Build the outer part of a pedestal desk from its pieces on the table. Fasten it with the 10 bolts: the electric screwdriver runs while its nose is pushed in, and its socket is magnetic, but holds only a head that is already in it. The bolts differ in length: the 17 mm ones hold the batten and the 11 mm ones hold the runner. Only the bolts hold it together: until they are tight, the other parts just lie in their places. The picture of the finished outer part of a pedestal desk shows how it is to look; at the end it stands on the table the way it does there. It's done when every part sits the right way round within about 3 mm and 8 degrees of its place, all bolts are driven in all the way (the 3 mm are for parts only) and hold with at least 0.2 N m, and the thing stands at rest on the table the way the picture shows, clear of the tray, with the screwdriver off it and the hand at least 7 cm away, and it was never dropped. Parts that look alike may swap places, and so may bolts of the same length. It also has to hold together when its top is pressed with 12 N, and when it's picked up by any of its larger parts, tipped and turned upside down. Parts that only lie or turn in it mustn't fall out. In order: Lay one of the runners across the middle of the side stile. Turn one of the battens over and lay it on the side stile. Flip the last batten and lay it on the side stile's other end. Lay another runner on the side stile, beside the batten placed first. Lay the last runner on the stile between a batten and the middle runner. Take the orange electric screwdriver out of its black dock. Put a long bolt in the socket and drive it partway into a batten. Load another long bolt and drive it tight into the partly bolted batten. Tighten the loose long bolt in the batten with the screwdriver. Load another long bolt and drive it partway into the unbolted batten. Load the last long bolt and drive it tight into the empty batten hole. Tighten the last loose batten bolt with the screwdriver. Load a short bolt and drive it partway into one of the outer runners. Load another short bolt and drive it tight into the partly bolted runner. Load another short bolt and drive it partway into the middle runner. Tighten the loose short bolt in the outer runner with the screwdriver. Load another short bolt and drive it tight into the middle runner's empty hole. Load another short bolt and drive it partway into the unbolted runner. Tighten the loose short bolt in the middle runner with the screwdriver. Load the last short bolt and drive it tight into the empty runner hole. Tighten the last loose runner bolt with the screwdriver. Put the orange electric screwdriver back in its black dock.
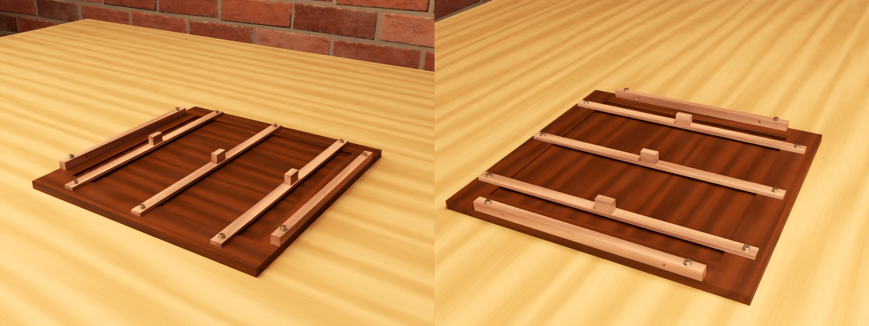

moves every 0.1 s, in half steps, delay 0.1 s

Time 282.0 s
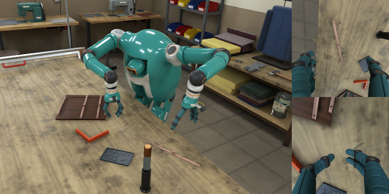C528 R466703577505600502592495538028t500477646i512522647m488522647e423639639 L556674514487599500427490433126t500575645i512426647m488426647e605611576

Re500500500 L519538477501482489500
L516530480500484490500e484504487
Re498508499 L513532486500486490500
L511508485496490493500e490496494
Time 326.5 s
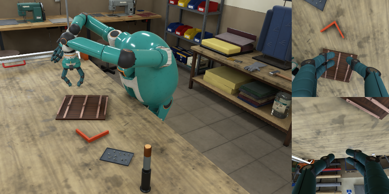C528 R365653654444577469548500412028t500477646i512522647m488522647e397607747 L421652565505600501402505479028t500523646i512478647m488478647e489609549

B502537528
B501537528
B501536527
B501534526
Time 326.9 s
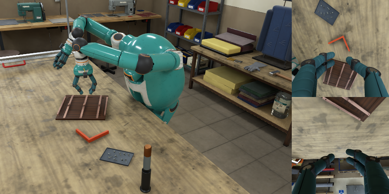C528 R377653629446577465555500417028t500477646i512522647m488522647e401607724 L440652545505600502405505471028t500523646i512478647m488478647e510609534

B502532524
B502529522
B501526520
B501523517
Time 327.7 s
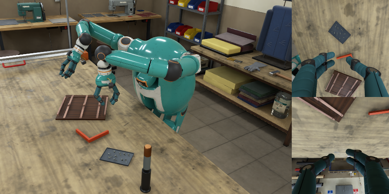C528 R394653600450577459564500423028t500477646i512522647m488522647e408607698 L466652523505600502408505461028t500523646i512478647m488478647e535609520

B501503502
B502503502
B503507506
B505513511
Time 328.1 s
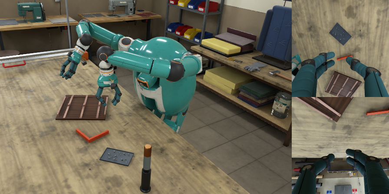C528 R395653597451577458565500424028t500477646i512522647m488522647e409607694 L468652521505600502409506460028t500523646i512478647m488478647e539609518

B508518514
B510522518
B511526521
B512529524
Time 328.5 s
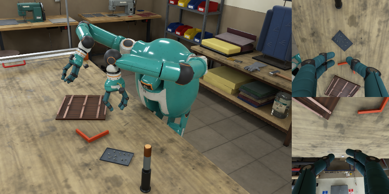C528 R403653580453577456569500427028t500477646i512522647m488522647e411607678 L480652508505600502411505455028t500523646i512478647m488478647e550609509

B513531526
B514534528
B515536529
B515537530
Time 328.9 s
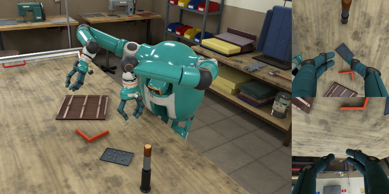C528 R417653555457577452574500433028t500477646i512522647m488522647e416607653 L499652490505600503415505448028t500523646i512478647m488478647e569609497

B515537530
B515536530
B515535530
B514534529
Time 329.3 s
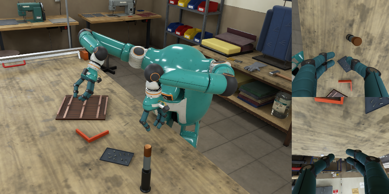C528 R432653532461577449580500440028t500477646i512522647m488522647e422607633 L519652474504600503420505441028t500523646i512478647m488478647e586609488

B513532527
B513530524
B511526521
B510522518
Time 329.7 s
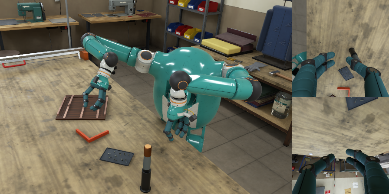C528 R450653509466577446585500447028t500477646i512522647m488522647e432607606 L542652459504600504425505434028t500523646i512478647m488478647e610609478

B508518515
B506514512
B504509508
B502504504
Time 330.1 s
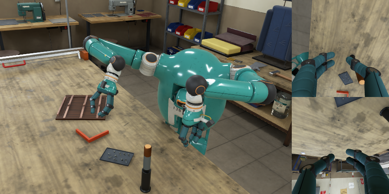C528 R458653500468577445586500450028t500477646i512522647m488522647e436607597 L552652453504600504427505431028t500523646i512478647m488478647e618609475

hold
hold
hold
hold
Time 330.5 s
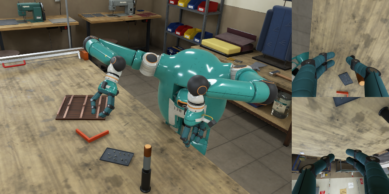C528 R458653500468577444587500450028t500477646i512522647m488522647e437607596 L552652453504600504428505431028t500523646i512478647m488478647e619609475

hold
hold
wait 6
R502500500t500499500i500501500 L502500500
R512502489503500497500 L514500499495506497500e513488501
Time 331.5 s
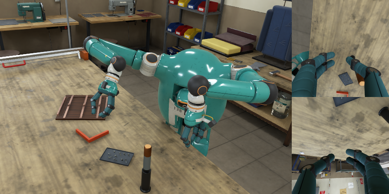C528 R458653500468577444587500450028t500477646i512522647m488522647e437607596 L553652453504600504428505431028t500523646i512478647m488478647e620609475

R527502477509498496500t500497500i500503500m500503500 L534502498492514494500e530478503
R549502459516496492500t500498500 L565502496485524489500
R572502443524496488500t500497500i500503500m500503500 L591502494478532487500
R585504437527496485500t500497500i500503500m500503500 L605506490474538486500
